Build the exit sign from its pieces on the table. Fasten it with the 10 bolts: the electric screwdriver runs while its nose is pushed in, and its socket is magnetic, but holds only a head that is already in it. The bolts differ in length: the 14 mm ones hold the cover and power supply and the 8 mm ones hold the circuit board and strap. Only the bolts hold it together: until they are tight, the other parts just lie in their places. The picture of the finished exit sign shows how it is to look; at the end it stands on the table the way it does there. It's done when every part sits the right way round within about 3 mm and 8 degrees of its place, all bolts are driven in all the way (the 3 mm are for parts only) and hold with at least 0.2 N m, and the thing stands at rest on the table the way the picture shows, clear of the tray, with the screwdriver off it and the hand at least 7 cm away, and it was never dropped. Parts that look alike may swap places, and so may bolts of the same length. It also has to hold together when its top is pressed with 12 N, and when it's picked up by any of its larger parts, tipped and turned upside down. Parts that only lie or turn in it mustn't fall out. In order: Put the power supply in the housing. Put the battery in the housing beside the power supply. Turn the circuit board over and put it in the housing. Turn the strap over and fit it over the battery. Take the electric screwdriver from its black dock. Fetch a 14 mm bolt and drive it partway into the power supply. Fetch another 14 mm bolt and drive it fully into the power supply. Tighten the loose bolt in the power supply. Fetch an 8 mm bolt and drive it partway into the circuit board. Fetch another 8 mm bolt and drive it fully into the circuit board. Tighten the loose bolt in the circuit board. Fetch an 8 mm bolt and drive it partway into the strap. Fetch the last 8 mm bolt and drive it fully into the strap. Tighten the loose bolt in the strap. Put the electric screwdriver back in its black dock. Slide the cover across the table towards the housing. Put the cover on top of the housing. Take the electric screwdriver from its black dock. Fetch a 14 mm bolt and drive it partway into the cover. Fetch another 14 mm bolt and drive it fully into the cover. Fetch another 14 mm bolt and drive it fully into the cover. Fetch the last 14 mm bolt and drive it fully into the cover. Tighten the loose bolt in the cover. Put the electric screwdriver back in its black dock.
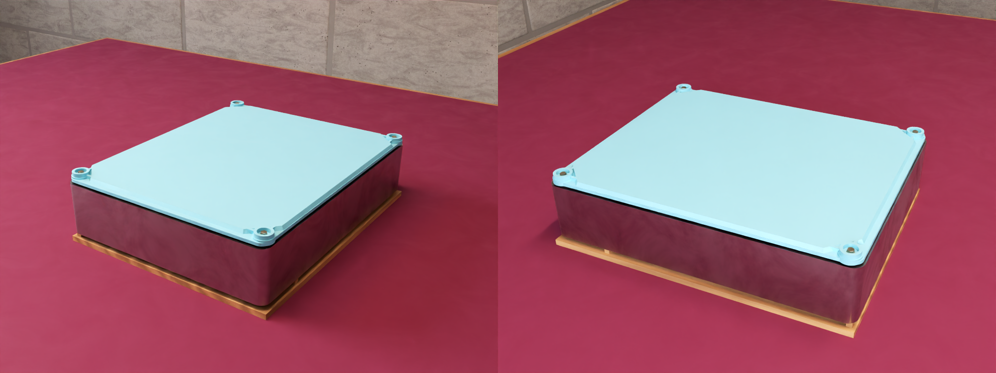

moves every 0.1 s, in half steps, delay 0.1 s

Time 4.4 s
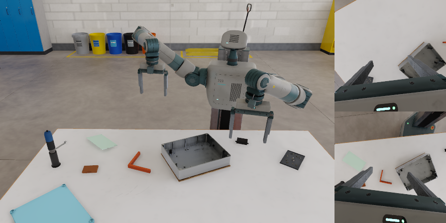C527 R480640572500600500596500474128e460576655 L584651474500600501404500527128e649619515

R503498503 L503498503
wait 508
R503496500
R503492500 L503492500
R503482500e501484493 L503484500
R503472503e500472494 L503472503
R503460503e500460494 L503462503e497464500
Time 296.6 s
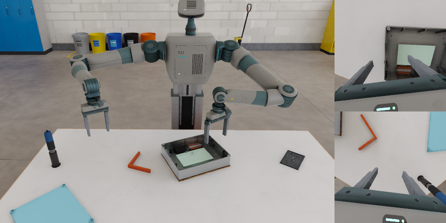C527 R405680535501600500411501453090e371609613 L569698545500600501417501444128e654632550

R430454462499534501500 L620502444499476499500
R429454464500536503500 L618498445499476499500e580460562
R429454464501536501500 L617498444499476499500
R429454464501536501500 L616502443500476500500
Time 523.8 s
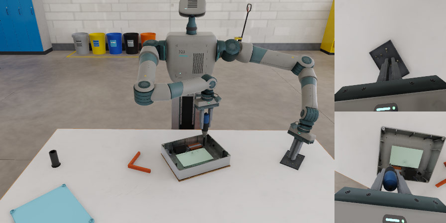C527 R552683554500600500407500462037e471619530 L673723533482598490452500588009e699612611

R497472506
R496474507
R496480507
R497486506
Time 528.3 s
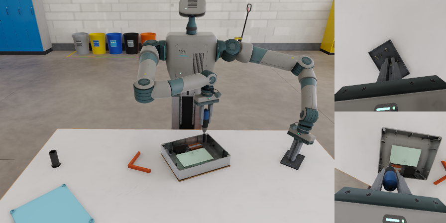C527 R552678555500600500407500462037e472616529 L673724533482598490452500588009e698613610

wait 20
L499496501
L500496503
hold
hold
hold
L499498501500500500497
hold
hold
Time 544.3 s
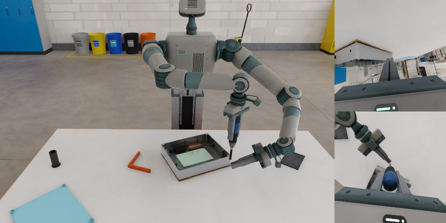C527 R575662494500600500425500434037e497598529 L577703492411545502498500400002e666641566

R503510500
R503512500
R501510499
R500508500
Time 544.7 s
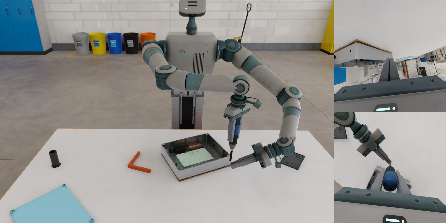C527 R576664493500600500425500434037e498600529 L577703492411545502498500400002e666641566

R499506501 L497496503
R499504501
R499502501
hold
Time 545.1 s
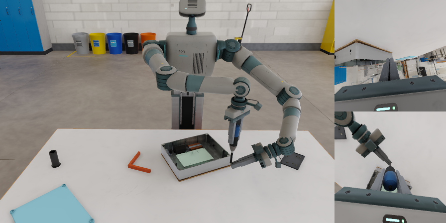C527 R576666493500600500425500434037e499601529 L577703492411545502498500400002e666641566

R497498503
hold
hold
R499496501
hold
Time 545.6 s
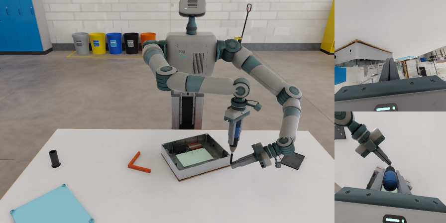C527 R576667493500600500425500434037e499601529 L577703492411545502498500400002e666641566

R500496503
R500496506 L500496503
R497496506
R494496506
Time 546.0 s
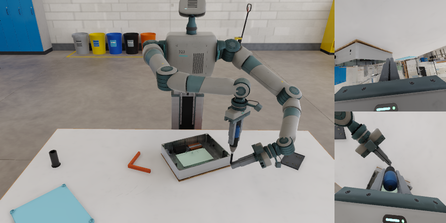C527 R576667493500600500425500434037e499601530 L577703492411545502498500400002e666641566

R493496504
hold
R496496501
hold
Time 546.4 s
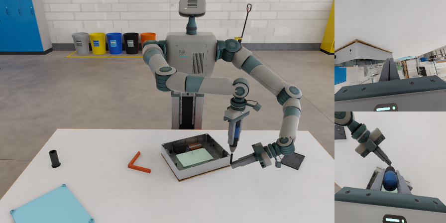C527 R576667493501600500425500434037e498602529 L577702492411545502498500400002e666641566

R497494500
R499494501
R500494503
hold
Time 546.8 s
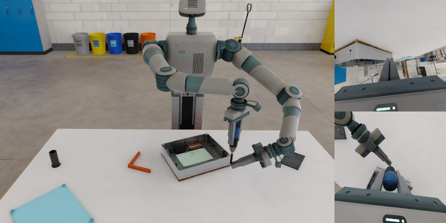C527 R576667493501600500425501434037e498602529 L577703492411545502498500400002e666641566

R500494506
hold
R496496504
R494496503
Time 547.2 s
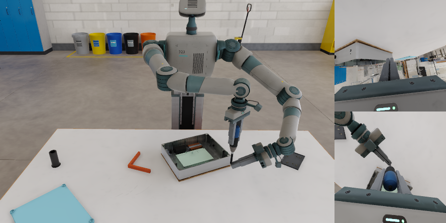C527 R577667493500600500425500434037e499601530 L577703492411545502498500400002e666641566

R496498501
R496498501
hold
hold
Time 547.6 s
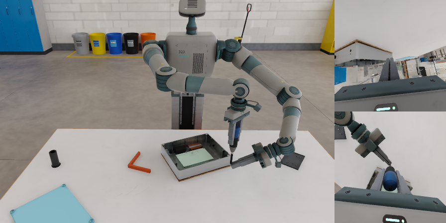C527 R576668493500600500425500434037e499602529 L577703492411545502498500400002e666641566

hold
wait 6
L497498503500500500514
L497498503500500500506
hold
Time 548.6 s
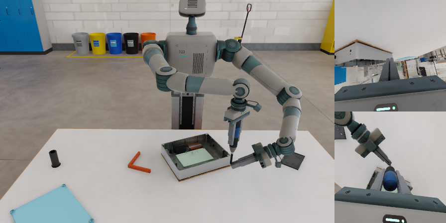C527 R576668493500600500425500434037e498602529 L577703492411545502498500400008e666641566

L497498503500500500497
hold
hold
R497490503 L499498501500500500497
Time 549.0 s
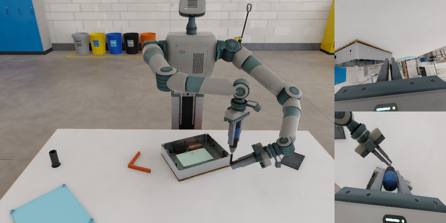C527 R576668493500600500425500434037e499602529 L577703492411545502498500400010e666641566

R497482503
R497472503
R499466504 L499496504
R499470504
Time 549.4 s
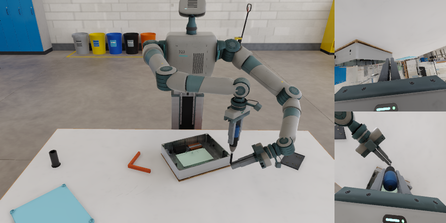C527 R576666493500600500425500434037e499601529 L577703492411545502498500400005e666641566

R499480504
hold
hold
hold
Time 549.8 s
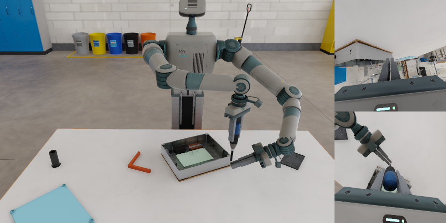C527 R576663493500600500425500434037e499599529 L577703492411545502498500400005e666641566

R497494503
hold
hold
hold
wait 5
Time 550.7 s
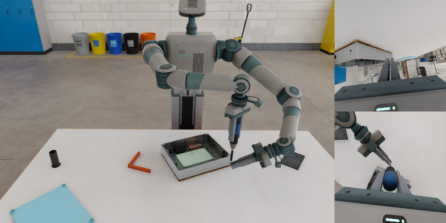C527 R576663493500600500425500434037e499599529 L577703492411545502498500400005e666641566

hold
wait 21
R487496507500502500500 L514496503
R472498514500506500500 L538496501
R449500523500508500500 L571500505497502492500
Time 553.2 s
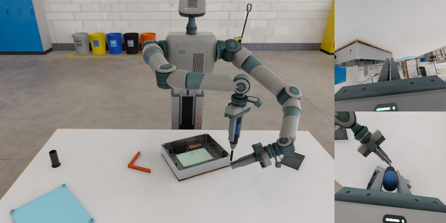C527 R576663493500600500425500434037e498599529 L577703492411545502498500400005e666641566

R434500530500510500500 L596506511493504479500
R420500536501512499500 L610510522488508466500
R415502540501514499500 L615514535486510461529
R411502542501514499500 L616516544486512458500
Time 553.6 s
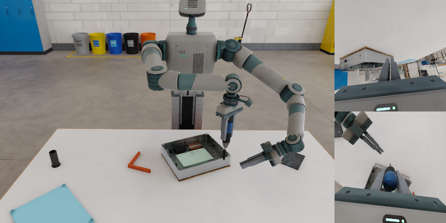C527 R566664497500600499421500438037e486600527 L592704494416553502496497400005e671637570

R410502540501514501500 L622514547486512455500e554438536
R408500539501516501500 L623514549487512453500
R407500537501516501500 L626512549488514455500
R407500537501514501500 L623512549488514455500
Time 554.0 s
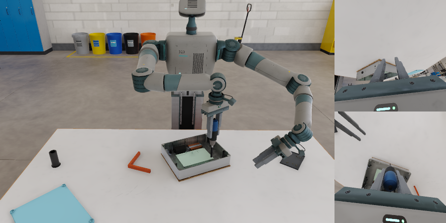C527 R552665503500600499416500445037e469602527 L612707501432573502488491401034e681626577

R408500539500514500500 L622510547490516456500
R408502539501514499500 L622510547491516455500
R408504539501514499500 L625512547491516455500
R413512537501514501500 L625512547493516453500e524464535
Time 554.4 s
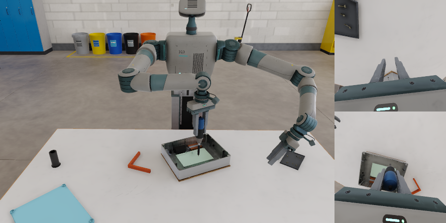C527 R536665509501600499412500453037e453603529 L633709509453588502477489403034e688618585

R420522536501514501500 L625512547493516453500
R439536530501512501500 L625510547494518455500
R462552519500510500500 L625510547497518455500
R485552510 L609514540497516460500
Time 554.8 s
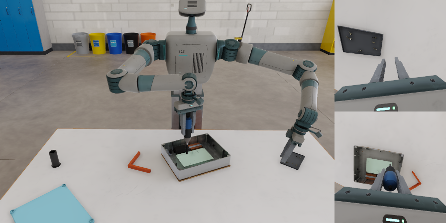C527 R523669515500600500408500460037e440606533 L654712517478598501465493407034e693612592

R496544504500502500500 L584526529498512467500
R499530501 L551532519498508479500
R499518501 L523530511498504487500
R497510503 L506522506
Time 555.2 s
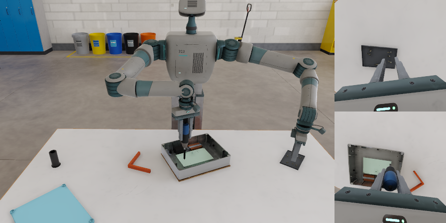C527 R521678516500600500407500462037e438611535 L670716522497600501457499410034e695611596

R497504503 L499514504
R497500503
hold
L499498501
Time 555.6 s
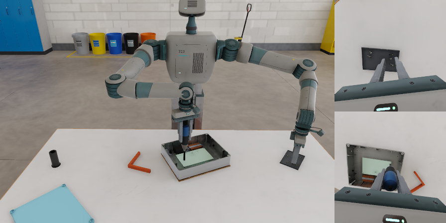C527 R521680516500600500408500462037e438612535 L671719523500600500456500410034e694612596

hold
hold
hold
hold
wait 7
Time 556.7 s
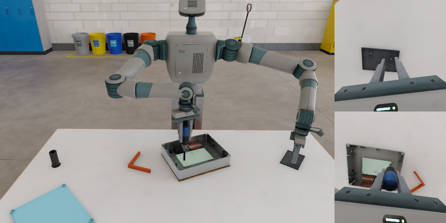C527 R521680515500600500408500462037e438613535 L671720523500600500456500410034e694613596

hold
hold
hold
hold
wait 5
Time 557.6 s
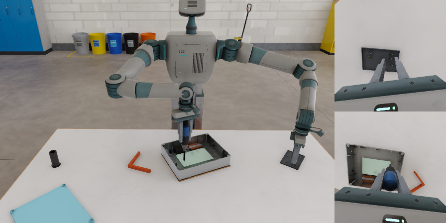C527 R521680515500600500408500462037e438613535 L671720523500600500456500410034e694613596

hold
hold
hold
hold
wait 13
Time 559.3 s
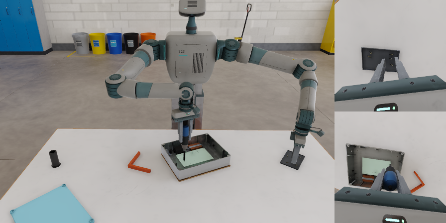C527 R521680515500600500408500462037e438613535 L671720523500600500456500410034e694613596

hold
hold
hold
hold
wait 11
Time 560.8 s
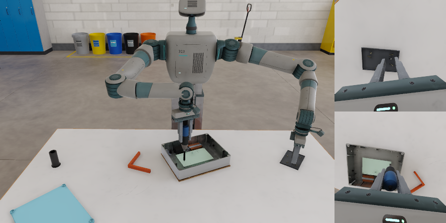C527 R521680515500600500408500462037e438613535 L671720523500600500456500410034e694613596

hold
hold
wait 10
R499498501
R499502501
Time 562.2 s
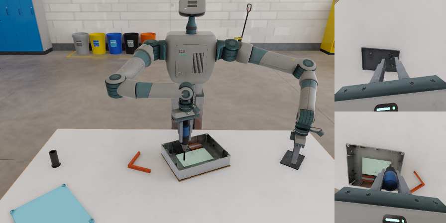C527 R521680515500600500408500462037e438613535 L671720523500600500456500410034e694613596

R500508500
R499510499
R500512497
R500512497
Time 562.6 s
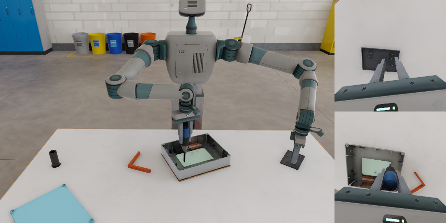C527 R521682515500600500408500462037e438613535 L671720523500600500456500410034e694613596

R500512497
R500510500
R499508501
R499506501
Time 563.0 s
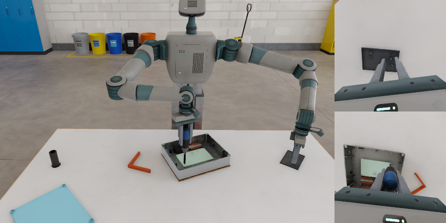C527 R522684514500600500408500462037e439615535 L671720523500600500456500410034e694613596

R499504501
R499504501
R497502503
R497500503
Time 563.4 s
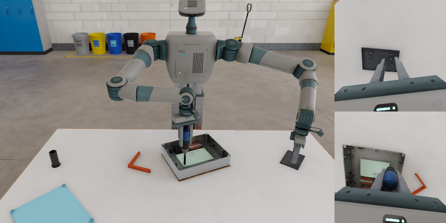C527 R522686514500600500408500462037e439616535 L671720523500600500456500410034e694613596

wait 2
R497498500
hold
R497496503
hold
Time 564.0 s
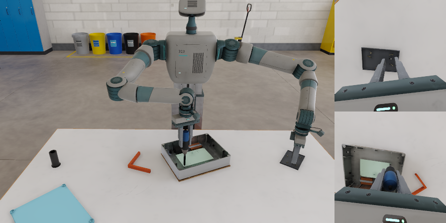C527 R522686514500600500408500462037e439616536 L671720523500600500456500410034e694613596

R499496507
R499496504
R500496503
R500496500
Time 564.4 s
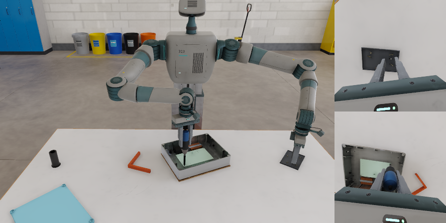C527 R521686515500600500408500462037e439616536 L671720523500600500456500410034e694613596

R501496499
R500496497
hold
R497496500
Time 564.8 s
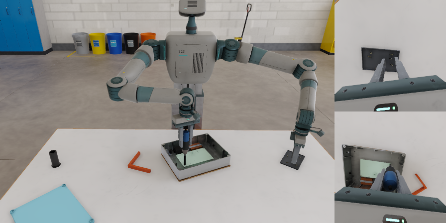C527 R522686514500600500408500462037e439616535 L671720523500600500456500410034e694613596

R494496503
R494496506
R496496507
R499496507
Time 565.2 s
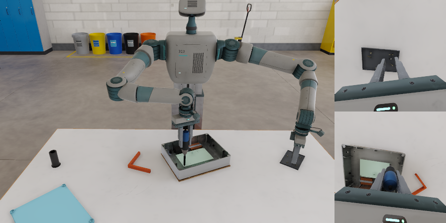C527 R521686514500600500408500462037e439616536 L671720523500600500456500410034e694613596

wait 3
R499496501
hold
R499498501
hold
hold
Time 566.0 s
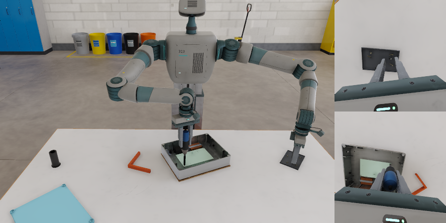C527 R522687514500600500408500462037e439616536 L671720523500600500456500410034e694613596

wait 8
R499496501
R499498501
hold
R499500501
R499500501
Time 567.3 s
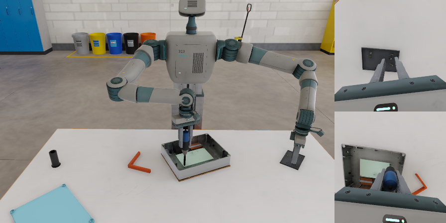C527 R522687514500600500408500462037e439617536 L671720523500600500456500410034e694613596

R497502503
hold
R497500503
hold
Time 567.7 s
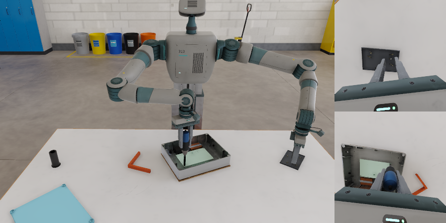C527 R522688514501600500408500462037e439617536 L671720523500600500456500410034e694613596

R499500501
hold
R499496501
hold
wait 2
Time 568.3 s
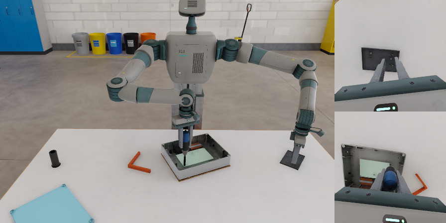C527 R522688514500600500408500462037e439617536 L671720523500600500456500410034e694613596

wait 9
R499500501
R499506501
R499508501
hold
R497506500
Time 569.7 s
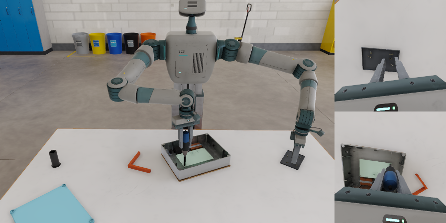C527 R522688514500600500408500462037e439617536 L671720523500600500456500410034e694613596

hold
hold
hold
R497504503
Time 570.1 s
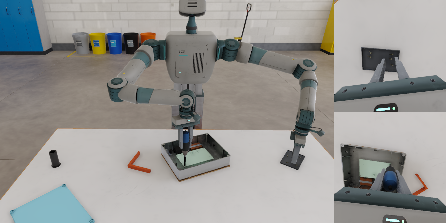C527 R522688514500600501408500462037e439618536 L671720523500600500456500410034e694613596

hold
hold
hold
hold
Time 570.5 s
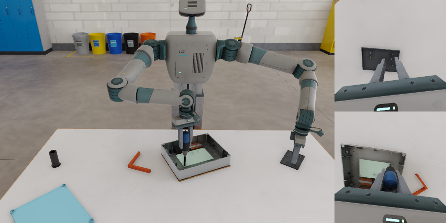C527 R522688514500600500408500462037e439618536 L671720523500600500456500410034e694613596

hold
hold
hold
hold
